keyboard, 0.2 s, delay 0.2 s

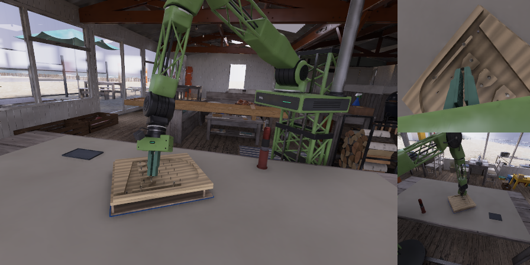R -136 318 576, -1 91 -43, -97 9 21, 6. Base. Camera 379, 1 26 96, 100 -5 0

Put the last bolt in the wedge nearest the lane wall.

> f2 x6
